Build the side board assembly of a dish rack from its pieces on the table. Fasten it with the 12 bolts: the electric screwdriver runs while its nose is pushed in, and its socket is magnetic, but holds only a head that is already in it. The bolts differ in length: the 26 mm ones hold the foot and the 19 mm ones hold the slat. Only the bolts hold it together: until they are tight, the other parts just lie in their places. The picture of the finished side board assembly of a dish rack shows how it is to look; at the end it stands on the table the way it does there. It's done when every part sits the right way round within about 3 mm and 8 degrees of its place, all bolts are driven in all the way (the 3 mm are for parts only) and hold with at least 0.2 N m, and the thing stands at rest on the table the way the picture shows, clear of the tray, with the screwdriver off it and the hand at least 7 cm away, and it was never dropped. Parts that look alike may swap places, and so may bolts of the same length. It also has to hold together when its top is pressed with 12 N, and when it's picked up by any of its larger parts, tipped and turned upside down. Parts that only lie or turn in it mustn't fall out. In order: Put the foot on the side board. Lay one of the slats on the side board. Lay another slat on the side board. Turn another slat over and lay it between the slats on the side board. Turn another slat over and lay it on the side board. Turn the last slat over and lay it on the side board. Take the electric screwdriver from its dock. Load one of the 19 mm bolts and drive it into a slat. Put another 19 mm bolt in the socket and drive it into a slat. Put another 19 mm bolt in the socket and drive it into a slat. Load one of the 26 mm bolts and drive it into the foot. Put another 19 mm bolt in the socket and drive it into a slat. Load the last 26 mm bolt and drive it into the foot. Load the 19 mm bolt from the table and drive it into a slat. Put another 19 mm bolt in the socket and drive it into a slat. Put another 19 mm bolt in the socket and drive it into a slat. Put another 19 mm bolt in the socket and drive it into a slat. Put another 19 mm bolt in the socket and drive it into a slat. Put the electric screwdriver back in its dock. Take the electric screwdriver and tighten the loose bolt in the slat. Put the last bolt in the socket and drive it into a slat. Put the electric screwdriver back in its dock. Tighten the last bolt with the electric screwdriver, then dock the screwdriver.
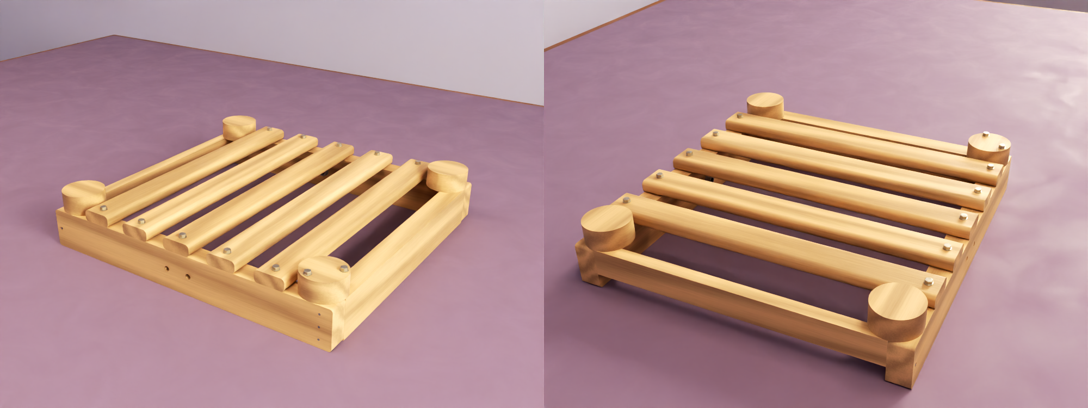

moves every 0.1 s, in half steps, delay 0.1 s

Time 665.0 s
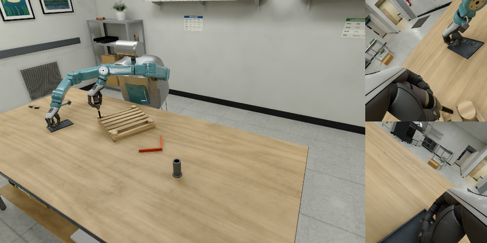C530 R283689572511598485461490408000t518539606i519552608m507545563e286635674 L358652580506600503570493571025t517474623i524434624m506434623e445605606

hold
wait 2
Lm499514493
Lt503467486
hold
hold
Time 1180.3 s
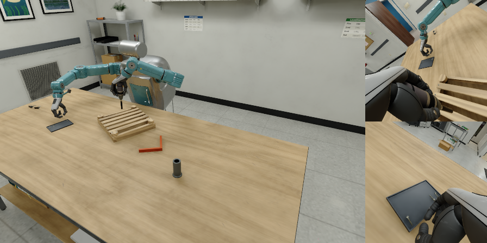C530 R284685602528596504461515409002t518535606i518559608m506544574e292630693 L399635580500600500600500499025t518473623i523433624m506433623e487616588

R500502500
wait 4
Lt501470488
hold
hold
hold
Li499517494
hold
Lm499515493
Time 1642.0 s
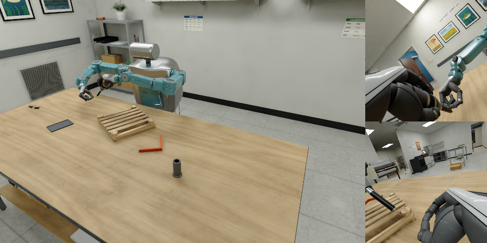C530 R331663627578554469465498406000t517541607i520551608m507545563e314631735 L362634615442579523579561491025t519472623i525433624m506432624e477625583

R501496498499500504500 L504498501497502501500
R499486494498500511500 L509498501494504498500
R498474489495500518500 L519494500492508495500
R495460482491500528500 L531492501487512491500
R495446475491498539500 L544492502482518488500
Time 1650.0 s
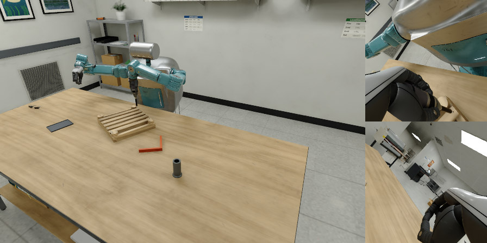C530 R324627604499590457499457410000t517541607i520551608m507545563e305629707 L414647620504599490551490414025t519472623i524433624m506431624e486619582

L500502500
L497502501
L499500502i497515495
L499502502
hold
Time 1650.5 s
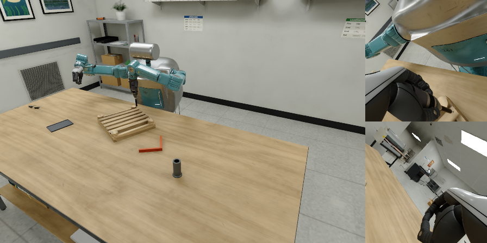C530 R324627604499590457499457410000t517541607i520551608m507545563e305630707 L413648620504599490551490414025t519472623i524433624m506431624e486618582

hold
L500502500
hold
hold
hold
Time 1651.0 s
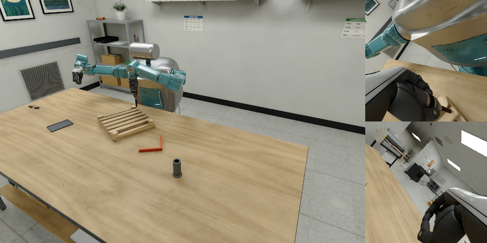C530 R324627604499590457499457410000t517541607i520551608m507545563e305630707 L413648620504599490551490414025t519472623i524433624m506431624e486618582

hold
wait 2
L500500500500502500500
L503494499500508500500
L503492499500510500500
hold
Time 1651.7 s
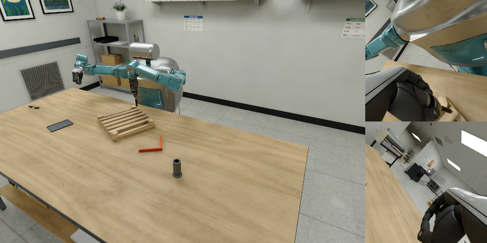C530 R324627604499590457499457410000t517541607i520551608m507545563e305630707 L414648620504599490548489413025t519472623i524433624m506431624e485619582

hold
L500500500
L498502499
L497504501
L499504502
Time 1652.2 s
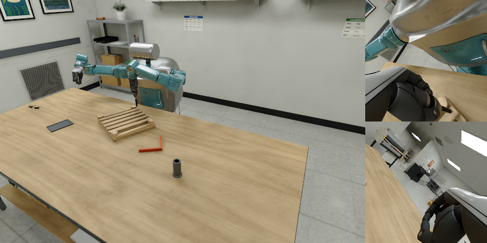C530 R324627604499590457499457410000t517541607i520551608m507545563e305630707 L413648619504599490547489412025t519472623i524433624m506431624e485619582

hold
L500504500
hold
hold
hold
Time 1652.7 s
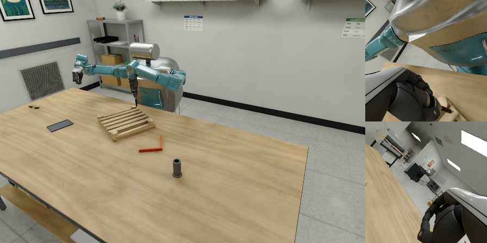C530 R324627604499590457499457410000t517541607i520551608m507545563e305630707 L413648620503599490547489412025t519472623i524433624m506431624e485619582

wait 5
L500502500
L500498500
L500494500
L500490500
L499484497
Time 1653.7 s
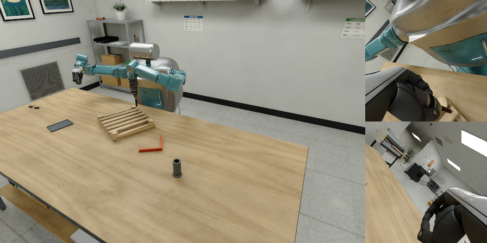C530 R324627604499590457499457410000t517541607i520551608m507545563e305630707 L413648620504599490547489412025t519472623i524433624m506431624e484619582

L498484496
L497488493
L498494496
hold
Lt501470488
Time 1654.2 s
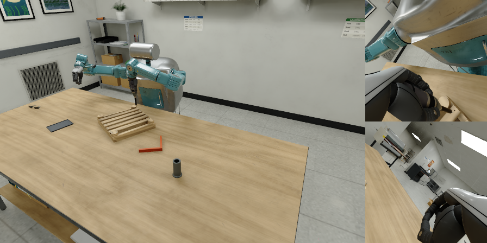C530 R324627604499590457499457410000t517541607i520551608m507545563e305630707 L413645619504599490546489412025t519472623i524433624m506431624e484618583

hold
hold
L500498500
hold
hold
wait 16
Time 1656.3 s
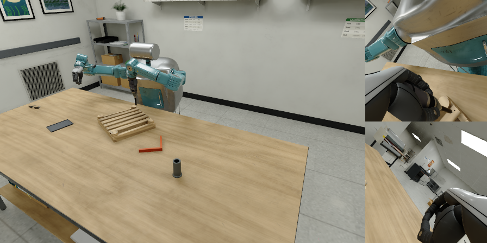C530 R324627604499590457499457410000t517541607i520551608m507545563e305630707 L413645619504599490547489412025t519472623i524433624m506431624e484618583

hold
hold
hold
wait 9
L503500502
L508502505
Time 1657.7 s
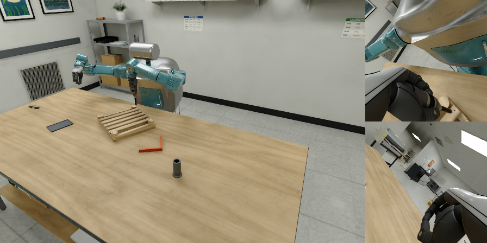C530 R324627604499590457499457410000t517541607i520551608m507545563e305630707 L413645619504599490547489412025t519472623i524433624m506431624e484618583

L508504505
L503506502
L499506502
L498504503
L498502503
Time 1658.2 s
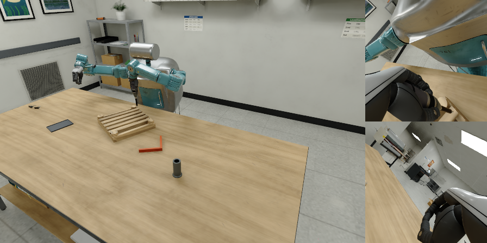C530 R324627604499590457499457410000t517541607i520551608m507545563e305630707 L414647619503599490547489412025t519472623i524433624m506431624e485619582

L499502502
L500502500
L500502500
hold
hold
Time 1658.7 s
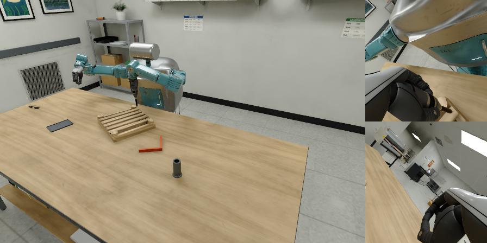C530 R324627604499590457499457410000t517541607i520551608m507545563e305630707 L414648620504599490547489412025t519472623i524433624m506431624e485619582

hold
Lt500470488
hold
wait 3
L500500500
L500506500
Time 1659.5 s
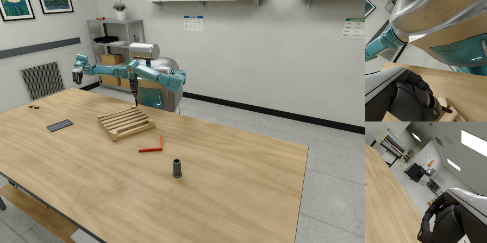C530 R324627604499590457499457410000t517541607i520551608m507545563e305630707 L414648620504599490547489412025t518472623i524433624m506431624e485619582

L500510500
L503508499e508500498
Re501494503 L504504501
L499502502
L494500501i498514496
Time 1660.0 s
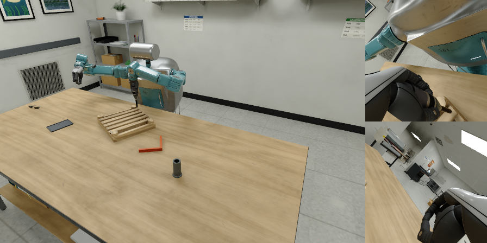C530 R324627604499590457499457410000t517541607i520551608m507545563e305630707 L414650620503599490547490412025t518472623i524433624m506431624e486620582

L498502499t501470488
L502500497
L502500501
L499500504i497515495
L497500501
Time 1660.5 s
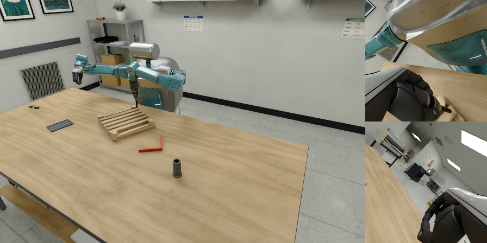C530 R324627604499590457499457410000t517541607i520551608m507545563e305629707 L414651620503599490547490412025t518472623i524433624m506431624e486620582

L498498496
L499498497
L502500501
L502502501
L500504500499500502500
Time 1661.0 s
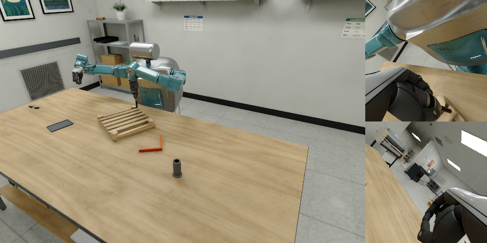C530 R324627604499590457499457410000t517541607i520551608m507545563e305629707 L414651620504599490547490412025t518472623i524433624m506431624e485620582

L500506500
L500510500
L500510500
L500510500
L498510499
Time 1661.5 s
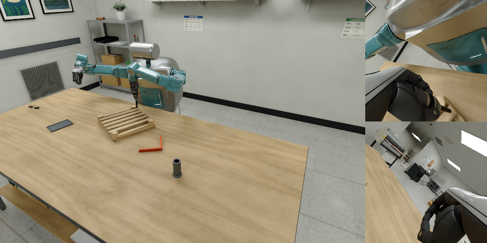C530 R324627604499590457499457410000t517541607i520551608m507545563e305629707 L414652620503599490547490412025t518472623i524433624m506431624e486621582

L498510499t501470488
hold
hold
hold
L500508500
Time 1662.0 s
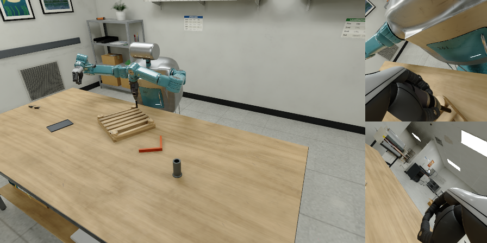C530 R324627604499590457499457410000t517541607i520551608m507545563e305629707 L414652620503599490547489412025t519472623i524433624m506431624e486621582

hold
hold
hold
hold
hold
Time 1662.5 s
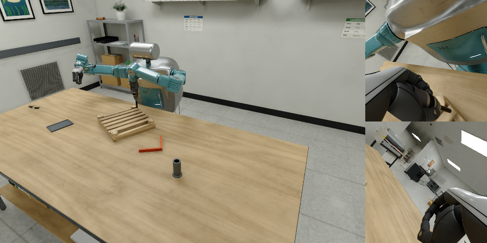C530 R324627604499590457499457410000t517541607i520551608m507545563e305629707 L414653620503599490547489412025t519472623i524433624m506431624e486621582

L500510500
L500512500
hold
hold
hold
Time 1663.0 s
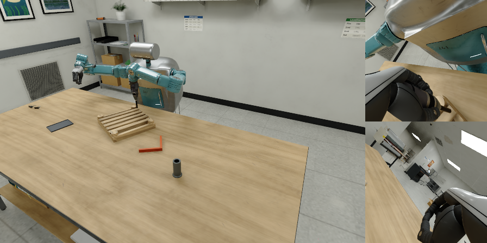C530 R324627604499590457499457410000t517541607i520551608m507545563e305629707 L414653620503599490547489412025t519472623i524433624m506431624e486621582

hold
hold
hold
hold
hold
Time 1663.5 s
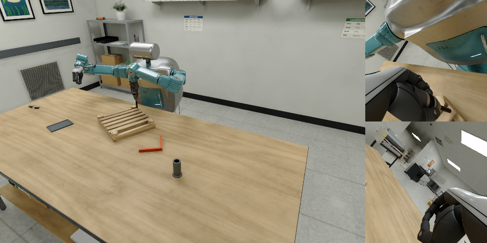C530 R324627604499590457499457410000t517541607i520551608m507545563e305629707 L414653620503599490547489412025t519472623i524433624m506431624e486621582

hold
L499508497
hold
hold
L500512500
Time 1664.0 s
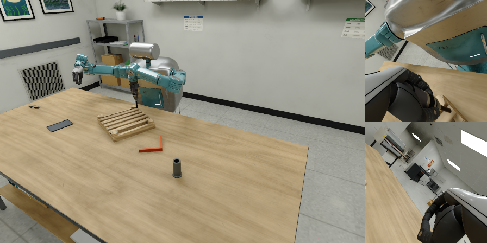C530 R324627604499590457499457410000t517541607i520551608m507545563e305629707 L414653620503599490547489412025t519472623i524433624m506431624e486621582

L500516500
L500518500
L501520498
L499522497i498514496
L499524497
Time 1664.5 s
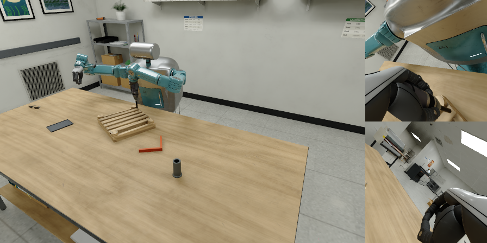C530 R324627605499590457499457410000t517541607i520551608m507545563e305629707 L414653620503599489547489412025t519472623i524433624m506431624e486622582

L501526498
hold
hold
L499526497
hold
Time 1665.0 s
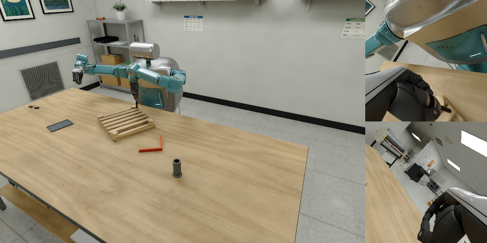C530 R324627605499590457499457410000t517541607i520551608m507545563e305629707 L414654620503599489547489412025t519472623i525433624m506431624e486622582

hold
hold
hold
hold
hold
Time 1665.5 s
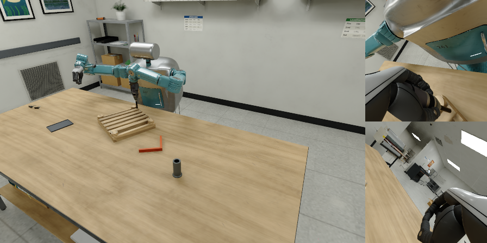C530 R324627605499590457499457410000t517541607i520551608m507545563e305629707 L414654620503599489547489412025t519472623i525433624m506431624e486622582

hold
hold
L501526498
hold
R498502499
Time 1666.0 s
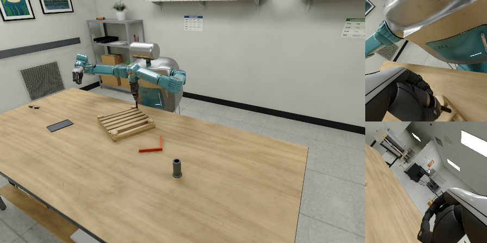C530 R324627605499590457499457410000t517541607i520551608m507545563e305629707 L414654620503599489547489412025t519472623i525433624m506431624e486622582

L499526497
hold
hold
hold
hold
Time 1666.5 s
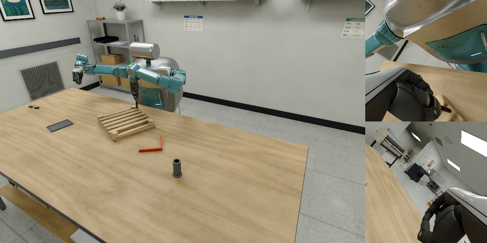C530 R324627605499590457499457410000t517541607i520551608m507545563e305630707 L414655620503599489547489412021t524469622i524435624m506432624e486622582

Lt498484493i498512497m500514496
Lt499490496m500509499
Lt499493498i498513497
L501502498t496519508i501495502m501488506
Lm500485507
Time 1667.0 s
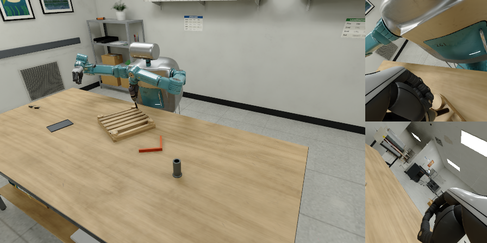C530 R324627605499590457499457410000t517541607i520551608m507545563e305629707 L414657620503599490547489412000t519449617i522443624m506449620e486624581

Lt496519507m500488505
L498500499500496500500t498513503m500497501
R500500500 L500500500500500500500t498509501m500501499
Lt499506501
hold
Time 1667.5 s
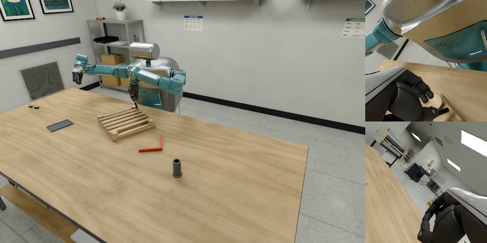C530 R324627605499590457499457410000t517541607i520551608m507545563e305629707 L414657620503599489547489413019t515471625i523438625m507436626e486624581

Lt500498500
Lt500495499
hold
hold
hold
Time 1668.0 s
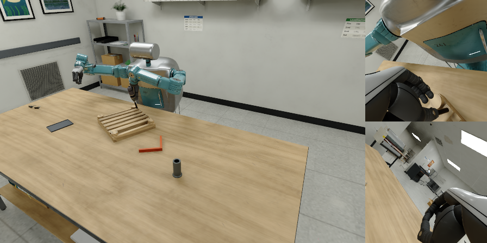C530 R324627605499590457499457410000t517541607i520551608m507545563e305629707 L414657620503599490547489412018t515470625i523438625m507437625e486624581

hold
hold
hold
hold
hold
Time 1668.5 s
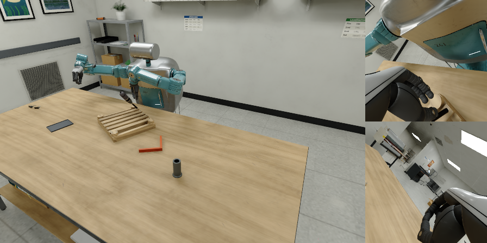C530 R324627605499590457499457410000t517541607i520551608m507545563e305629707 L414657620503599490547489412017t515470624i523438625m507437625e486624581

hold
hold
hold
hold
hold
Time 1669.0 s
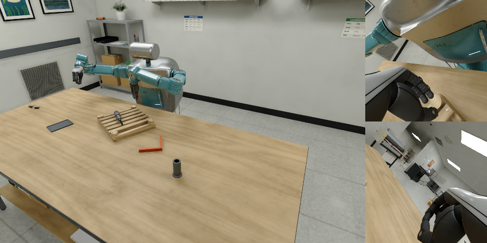C530 R324627605499590457499457410000t517541607i520551608m507545563e305629707 L414657620503599490547489412017t515470624i523438625m507437625e486624581

hold
hold
hold
hold
hold
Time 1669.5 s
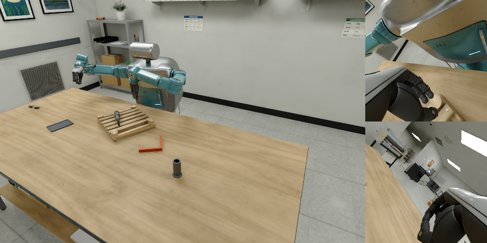C530 R324627605499590457499457410000t517541607i520551608m507545563e305629707 L414657620503599490547489412017t515470624i523438625m507437625e486624581

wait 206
Lt500503500i500496500m500497500
L500494500t500505500i500494500m500495500
L500486500t500503500i500497500m500497500
L496476495500496500500t500506500i500494500m500494500
L490472489502488501500t501502500i500498500m500498500
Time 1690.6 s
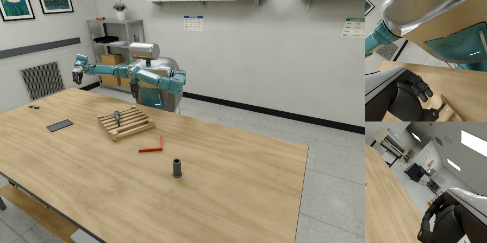C530 R324627605499590457499457410000t517541607i520551608m507545563e305629707 L414656620503599490547489412025t515473624i523433625m507433625e486623582

L485472478501478503500t501507500i500493500m500493500
L478478469501468503500t500502500i500498500m500498500
L470488459501458506500t500507500i500493500m500493500
L464496453503450507500t500507500i500493500m500493500e516488501
L464502450503446507500
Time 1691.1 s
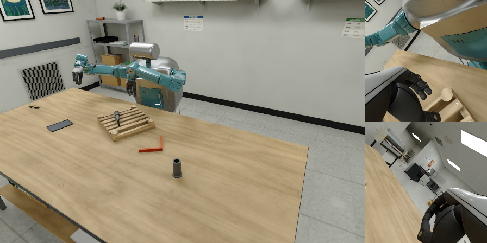C530 R324627605499590457499457410000t517541607i520551608m507545563e305629707 L409650613503600491566492425038t515479624i523427625m507427625e487620582

L462504452501446506500
L462508452501446506500
L461510450504446505500
L461514450504446505500e496486502
L462516449502444504500
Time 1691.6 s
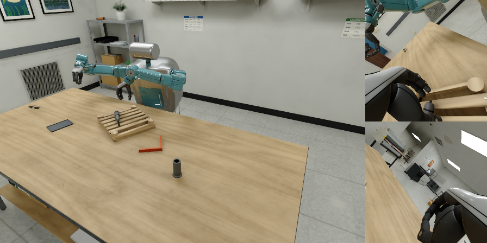C530 R324627605499590457499457410000t517541607i520551608m507545563e305630707 L399651600502600495594497466050t515485624i523421625m507420625e489618582

L462518449502444504500
L464518453502446504500
L469518460501452503500
L473518465501460503500
L480514475502472501500
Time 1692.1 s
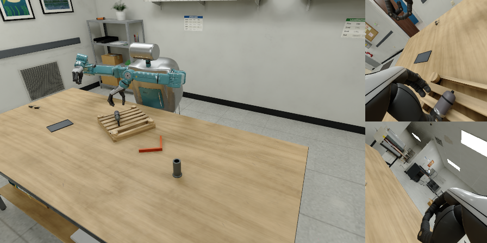C530 R324627605499590457499457410000t517541607i520551608m507545563e305630707 L389656588500600499599500515050t515485624i523421625m507420625e485614583

L488508482502482501500
L494504491499490502500
hold
hold
hold
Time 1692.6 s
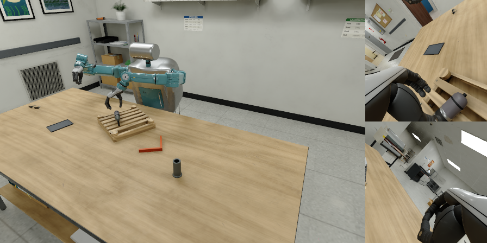C530 R324627605499590457499457410000t517541607i520551608m507545563e305630707 L386658584499600499595501530050t515485624i523421625m507420625e482614584

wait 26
L500502500
L500510500501498498500
L500518500
L501522498500496500500e500502500
L501522498
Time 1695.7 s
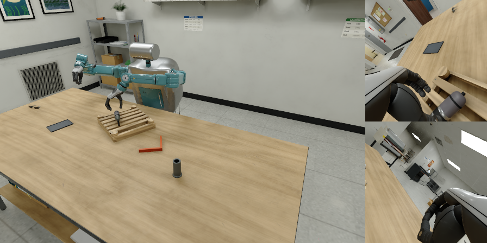C530 R324627605499590457499457410000t517541607i520551608m507545563e305630707 L386661584500600500595500531050t515485624i523421625m507420625e482615584

L501514498
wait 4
L500500500
hold
hold
L500502500
L500504500
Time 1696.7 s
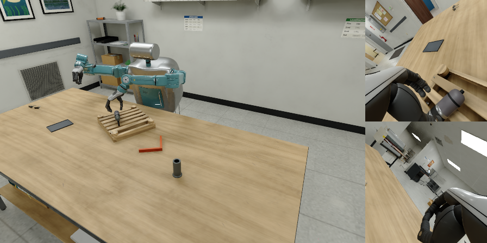C530 R324627605499590457499457410000t517541607i520551608m507545563e305630707 L386663583500600499595500532050t515485624i523421625m507420625e482616583

L500506500
L499510502
L501512503
L501512503
L500510500
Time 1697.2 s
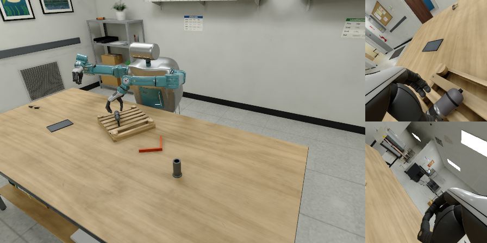C530 R324627605499590457499457410000t517541607i520551608m507545563e305630707 L386665584500600500595500532050t515485624i523421625m507420625e482617583

L500510500
L500512500
L500512500
L500512500
L500510500
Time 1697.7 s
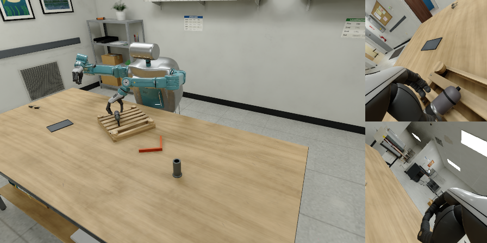C530 R324627605499590457499457410000t517541607i520551608m507545563e305630707 L386668584500600499595500532050t515485624i523421625m507420625e482618583

L499510502
L497510501
L499510502
L500512500
L500512500
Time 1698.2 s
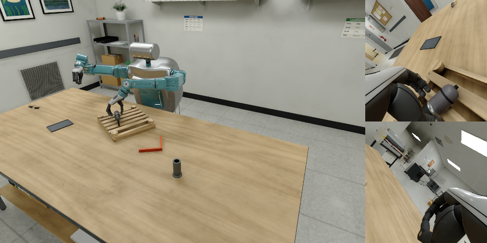C530 R324627605499590457499457410000t517541607i520551608m507545563e305630707 L386671584500600499595500532050t515485624i523421625m507420625e482620583

L501512498
L500510500
L500510500
L501512503
L501512503
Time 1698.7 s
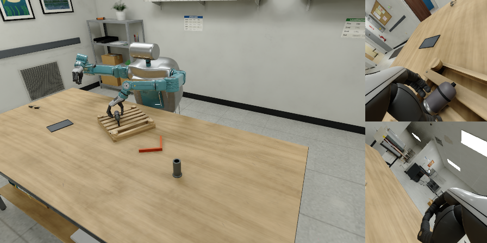C530 R324627605499590457499457410000t517541607i520551608m507545563e305630707 L386674584500600499595500532050t515485624i523421625m507420625e482621582

L500508500
L500506500
hold
hold
hold
